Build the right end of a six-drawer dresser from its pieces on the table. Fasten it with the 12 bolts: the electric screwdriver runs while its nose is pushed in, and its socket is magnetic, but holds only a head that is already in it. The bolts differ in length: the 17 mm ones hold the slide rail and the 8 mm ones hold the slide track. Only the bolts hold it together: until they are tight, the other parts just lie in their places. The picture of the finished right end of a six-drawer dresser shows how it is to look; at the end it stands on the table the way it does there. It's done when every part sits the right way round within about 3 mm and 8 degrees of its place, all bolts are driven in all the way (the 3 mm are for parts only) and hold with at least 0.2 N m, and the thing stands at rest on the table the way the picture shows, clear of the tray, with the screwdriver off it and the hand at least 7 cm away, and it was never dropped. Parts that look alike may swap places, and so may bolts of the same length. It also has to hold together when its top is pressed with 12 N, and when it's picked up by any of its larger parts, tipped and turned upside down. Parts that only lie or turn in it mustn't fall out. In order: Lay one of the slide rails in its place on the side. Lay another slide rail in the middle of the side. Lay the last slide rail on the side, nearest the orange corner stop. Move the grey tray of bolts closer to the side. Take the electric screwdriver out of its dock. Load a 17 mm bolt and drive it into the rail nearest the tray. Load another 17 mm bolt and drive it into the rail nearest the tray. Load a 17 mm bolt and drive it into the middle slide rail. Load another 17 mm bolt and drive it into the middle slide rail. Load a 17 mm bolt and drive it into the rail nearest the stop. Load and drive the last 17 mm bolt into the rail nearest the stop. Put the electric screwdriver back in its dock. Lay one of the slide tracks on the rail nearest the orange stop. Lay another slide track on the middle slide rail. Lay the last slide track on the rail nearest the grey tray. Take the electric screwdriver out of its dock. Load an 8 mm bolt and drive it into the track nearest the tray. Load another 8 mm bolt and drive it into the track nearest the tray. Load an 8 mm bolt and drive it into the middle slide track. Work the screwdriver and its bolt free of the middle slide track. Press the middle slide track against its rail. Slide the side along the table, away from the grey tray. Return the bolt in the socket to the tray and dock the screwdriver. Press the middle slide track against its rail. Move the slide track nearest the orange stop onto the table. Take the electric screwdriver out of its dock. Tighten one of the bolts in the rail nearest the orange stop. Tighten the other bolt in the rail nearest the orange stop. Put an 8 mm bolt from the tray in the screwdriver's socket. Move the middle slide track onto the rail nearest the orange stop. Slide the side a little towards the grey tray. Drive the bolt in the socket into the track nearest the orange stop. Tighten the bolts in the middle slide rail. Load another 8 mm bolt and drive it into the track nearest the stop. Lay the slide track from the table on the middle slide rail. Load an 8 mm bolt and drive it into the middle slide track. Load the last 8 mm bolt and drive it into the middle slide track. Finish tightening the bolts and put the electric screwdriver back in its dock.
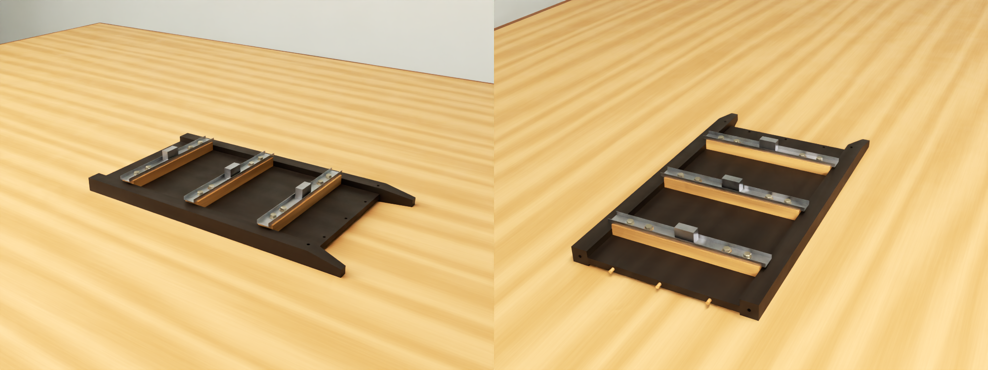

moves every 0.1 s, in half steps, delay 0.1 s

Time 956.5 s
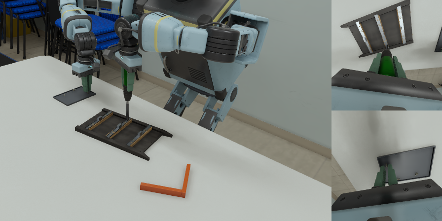C530 R426671580500600500439500421009e395591646 L473637523500600500448500585031e541579488

R519482485
hold
hold
hold
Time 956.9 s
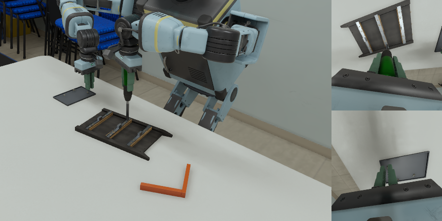C530 R429668577500600500439500421009e395589642 L473637523500600500448500585031e541579488

hold
R500500500
hold
hold
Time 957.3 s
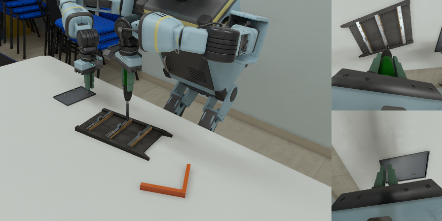C530 R429668577500600500439500421009e395589642 L473637523500600500448500585031e541579488

hold
hold
hold
hold
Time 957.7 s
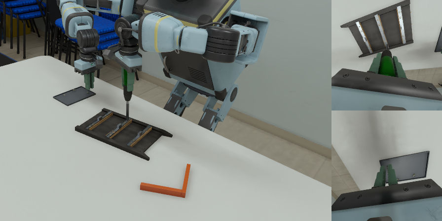C530 R429668577500600500439500421009e395589642 L473637523500600500448500585031e541579488

hold
hold
hold
hold
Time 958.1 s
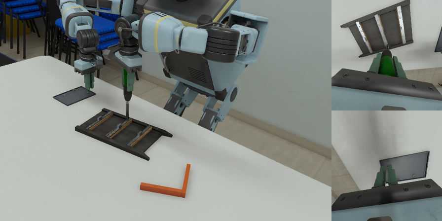C530 R429668577500600500439500421009e395589642 L473637523500600500448500585031e541579488

hold
hold
hold
hold
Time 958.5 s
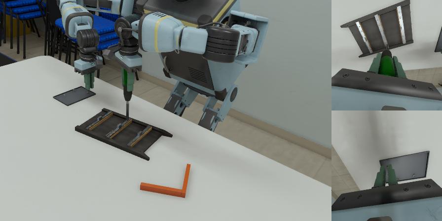C530 R429668577500600500439500421009e395589642 L473637523500600500448500585031e541579488

hold
hold
hold
hold
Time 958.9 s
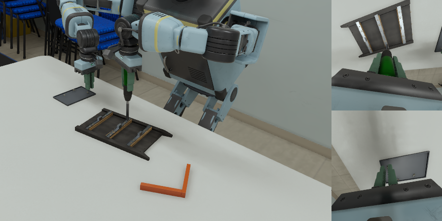C530 R429668577500600500439500421009e395589642 L473637523500600500448500585031e541579488

hold
hold
hold
hold
